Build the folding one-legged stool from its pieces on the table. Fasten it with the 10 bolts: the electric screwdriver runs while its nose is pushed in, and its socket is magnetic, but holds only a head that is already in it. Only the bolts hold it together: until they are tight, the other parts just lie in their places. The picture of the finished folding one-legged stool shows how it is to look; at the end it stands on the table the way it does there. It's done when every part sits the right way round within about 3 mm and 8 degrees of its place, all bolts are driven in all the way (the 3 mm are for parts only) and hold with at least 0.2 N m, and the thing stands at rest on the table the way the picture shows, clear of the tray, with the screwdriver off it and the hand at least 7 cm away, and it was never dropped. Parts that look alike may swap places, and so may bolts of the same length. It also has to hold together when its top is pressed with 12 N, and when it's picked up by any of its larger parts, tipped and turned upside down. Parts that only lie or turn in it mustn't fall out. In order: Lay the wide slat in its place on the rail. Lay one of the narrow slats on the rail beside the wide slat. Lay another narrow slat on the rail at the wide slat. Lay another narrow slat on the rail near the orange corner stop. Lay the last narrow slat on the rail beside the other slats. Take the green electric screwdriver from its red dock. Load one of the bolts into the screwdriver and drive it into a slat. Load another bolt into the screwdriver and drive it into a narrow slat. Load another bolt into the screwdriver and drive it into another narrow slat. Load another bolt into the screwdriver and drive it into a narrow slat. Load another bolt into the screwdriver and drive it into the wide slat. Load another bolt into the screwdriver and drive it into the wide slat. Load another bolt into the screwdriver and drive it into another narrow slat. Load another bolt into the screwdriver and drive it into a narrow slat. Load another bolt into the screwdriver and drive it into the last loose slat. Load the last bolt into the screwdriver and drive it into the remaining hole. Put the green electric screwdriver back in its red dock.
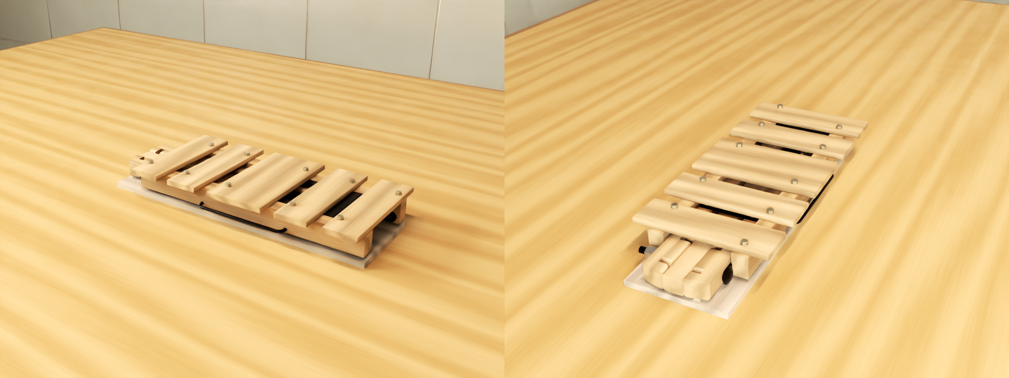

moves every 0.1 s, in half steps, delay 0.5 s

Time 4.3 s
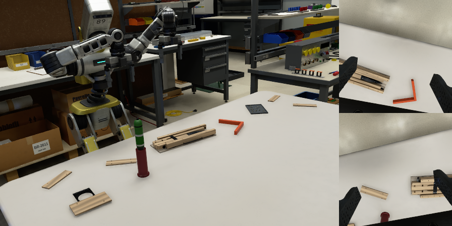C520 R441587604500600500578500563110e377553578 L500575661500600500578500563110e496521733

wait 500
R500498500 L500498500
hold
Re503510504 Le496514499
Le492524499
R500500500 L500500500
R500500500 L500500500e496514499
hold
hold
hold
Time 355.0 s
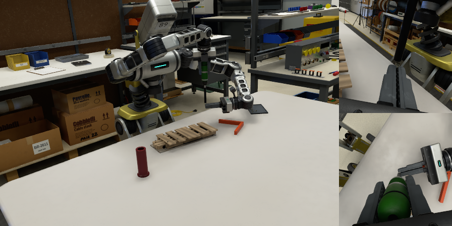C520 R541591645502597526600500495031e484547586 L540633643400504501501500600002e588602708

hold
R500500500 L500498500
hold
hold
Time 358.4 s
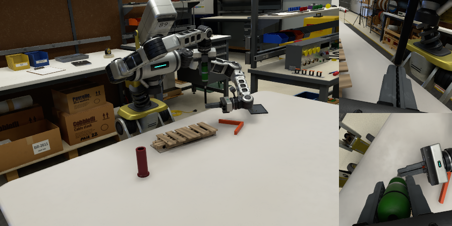C520 R541592645502597525600500494031e484546586 L540634643400504501501500600002e588602708

R506498497500538498500
R504498497500538498500
R504498497500540498500
R504498497500540498500
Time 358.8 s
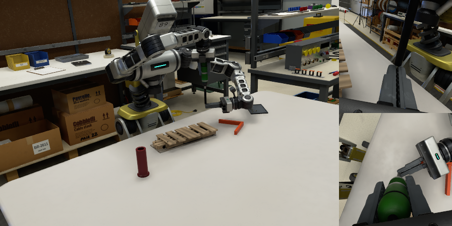C520 R542592645509597524593500464031e481543585 L540633643400504501501500600001e588602708

R504498497500538498500e486472515
R504498497498538498500 Le502494498
R504498497498540498500
R501498496500540498500
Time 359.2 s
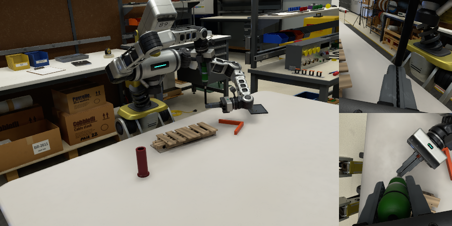C520 R543592645516597521579500439031e479539586 L540633643400504501501500600002e588602708

R501498496500538498500
R501498496498538498500
R501498496498540498500
R501498496498538498500
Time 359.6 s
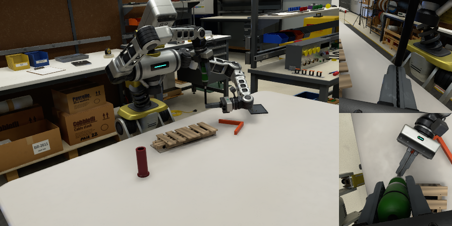C520 R543592644520597516561500421031e477533589 L540633643400504501501500600001e588601708

R500498498498522498500
R500498500498500498500
hold
R502500498
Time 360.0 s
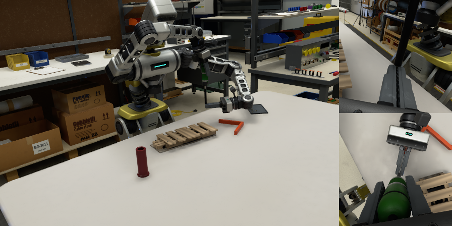C520 R543592644525596509533500405031e475529593 L540633643400504501501500600001e588601708

R502500498500502500500
hold
hold
R500498500498500498500
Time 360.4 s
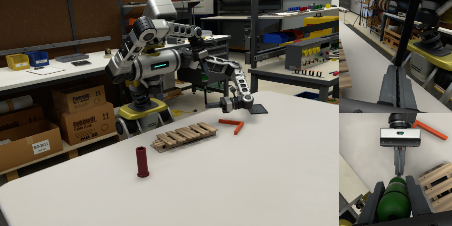C520 R543592644526596507526500403031e474527594 L540633643400504501501500600002e588601708

hold
hold
hold
hold
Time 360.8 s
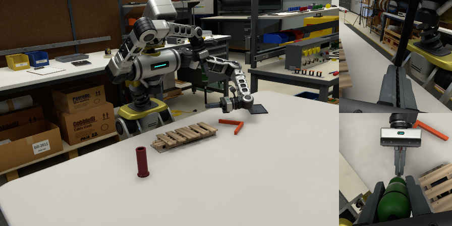C520 R543592643525597507525501403031e475528594 L540633643400504501501500600002e588601708

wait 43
L498500500500500500515
L498500500500500500512
hold
hold
R498494498 L508502501
R492478491 L527504501498500498500
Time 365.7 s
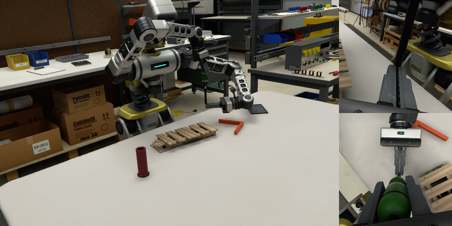C520 R543592643525597507525500403031e475528594 L540633643400504501501500600013e588601708

R485468474 L543508505493502495500
R472482446 L548508510486506488500
R460502422 L545508515479508481500
R454514409 L540508518474508476500
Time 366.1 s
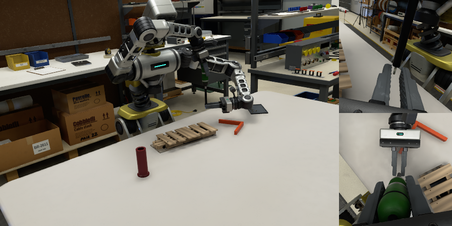C520 R544592643526596506525499403031e474527594 L540633643400504501501500600014e588601708

R451516407 L534510521472510476500
R452520411e432520447 L530510523472510476500
R454522412 L530510521474508476500
R454522410 L532508521474508476500
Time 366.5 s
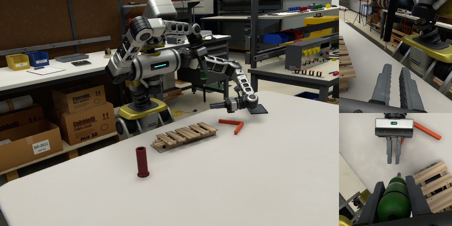C520 R539588635526596506525499403031e466527586 L549635645401510503503507600014e589600708

R455520406 L534508519474510478500
R456520408 L534508519474510478500
R457522414e434532471 L534508519472510476500
R460524424 L534508519472510476500
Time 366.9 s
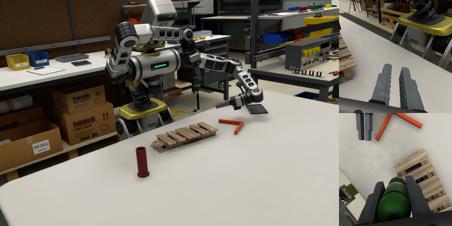C520 R529592616526596506525499403031e452532574 L556637649404528505513526596014e589597712

R467526437 L534508519474510476500
R479530461 L536508518476512476500
R491528483 L536508518476512478500
R497516496 L536508520476514478500
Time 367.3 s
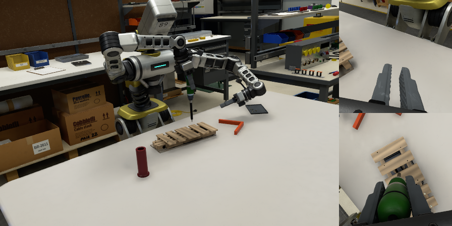C520 R518598594526596506525500403031e437540565 L564639654412547503526543586014e589594717

R500504498 L534508521476516478500
R500498500 L534506521478518475500
L536506518479518475500
L538506518481520475500
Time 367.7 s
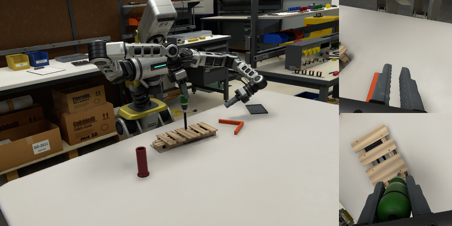C520 R513604585526596506525499403031e430545562 L572641657421561500541553574014e588590722

L538506520482520477500
L538504520484522476500
L536506522486522476500
L536506520486524476500
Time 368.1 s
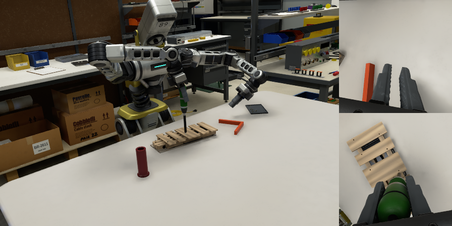C520 R513605585526596506525499403031e430545562 L578642661431573498557556560014e587588727

L536506520488524476500
L534506521489524473500
L534504521489524473500
L534502521488526476500
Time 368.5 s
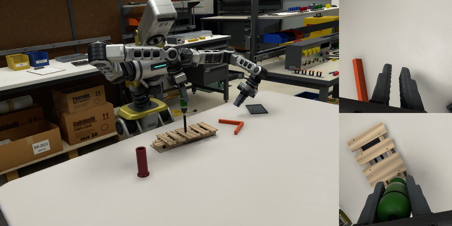C520 R513605585526596506525499403031e430545562 L587643666447584497577550541014e585586731

L536502518488526476496
L536504518490524475500
L536504518490524475500
L536504518490524475500
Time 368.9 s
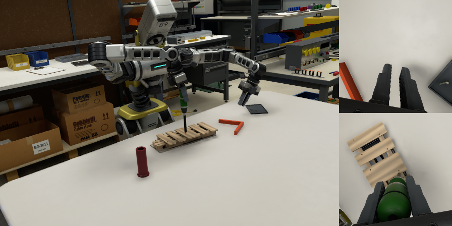C520 R513605585526596506525499403031e430545562 L595645670463593498590537522014e583583735

L534504519490524475500
L533508517490524477500
L529516513490520479500
L519526507494512487500
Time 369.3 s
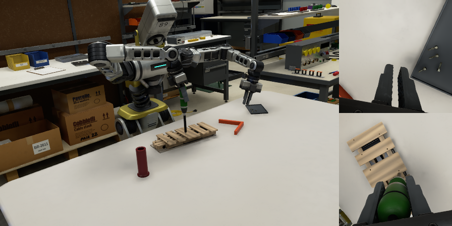C520 R513605585526596506525499403031e430545562 L602645674477597495597523504010e580581740

L509530505497506492500
L504520501
hold
hold
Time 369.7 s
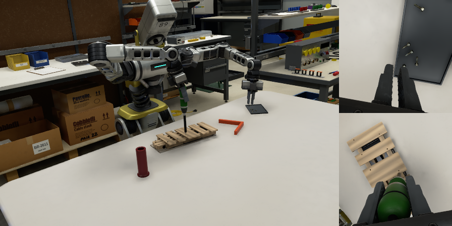C520 R513605585526596506525499403031e430545562 L610647678495599490599503484010e577578745

hold
hold
hold
hold
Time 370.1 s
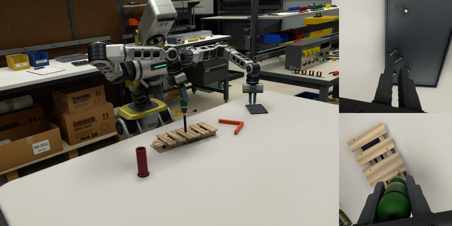C520 R513605585526596506525499403031e430545562 L611651678498599488598500481010e577578745

hold
hold
hold
hold
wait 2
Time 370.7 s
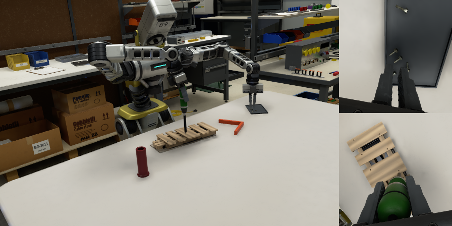C520 R513605585526596506525499403031e430545562 L611651678498599488598500481010e577578745

hold
hold
hold
hold
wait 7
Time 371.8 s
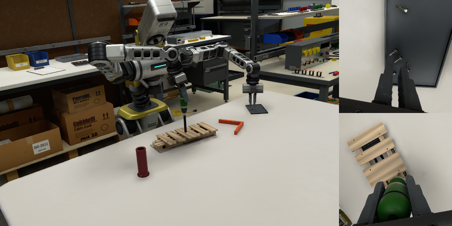C520 R513605585526596506525499403031e430545562 L611651678498599488598500481010e577578745

hold
hold
hold
hold
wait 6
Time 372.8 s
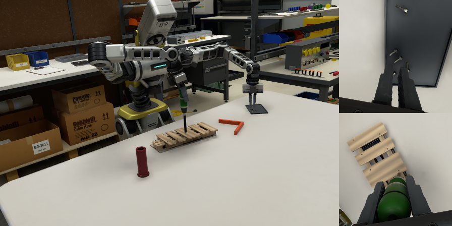C520 R513605585526596506525499403031e430545562 L611651678498599488598500481010e577578745

hold
hold
hold
hold
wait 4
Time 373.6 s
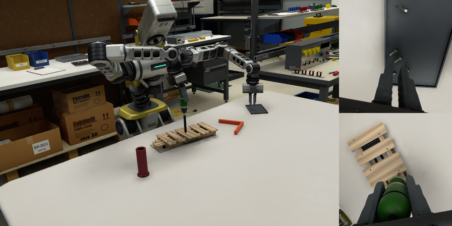C520 R513605585526596506525499403031e430545562 L611651678498599488598500481010e577578745

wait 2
R504500499 L500508500
R508502499 L500518500
R510504500 L500522500
R508502501 L500520500
R504502501 L498514500
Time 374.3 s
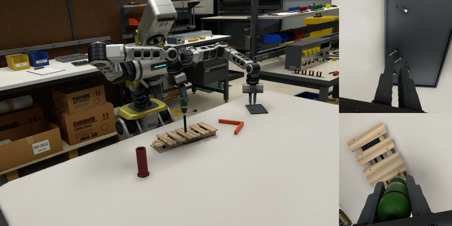C520 R513605585526596506525499403031e430545562 L611651678498599488598500481010e577578745

R502502500 L498510500
R500504502 L500506500
L500506500
R500502500
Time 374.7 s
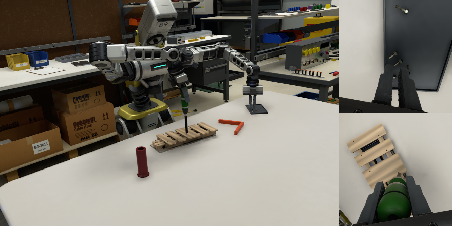C520 R515606585526596506525499403031e432546562 L611655678498599488598500481010e578579744

R502500498 L502506500500500500490
R502500500
R503502504
R499502504 L500508502
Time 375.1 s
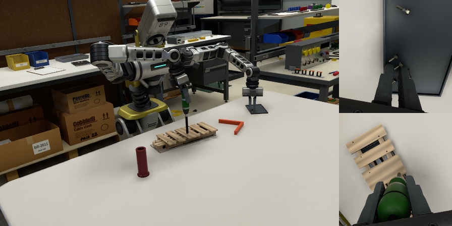C520 R515607585526596506525499403031e432546562 L611656678498599488598500481010e578579744

R494502501
R497502496
R503502493
R506502499
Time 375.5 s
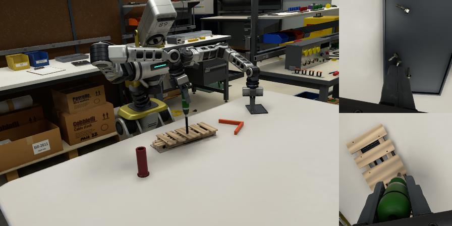C520 R515607585526596506525499403031e433546562 L611656678498599488598500481000e578579744

R505502505
R503504506
R500504500
R500504498
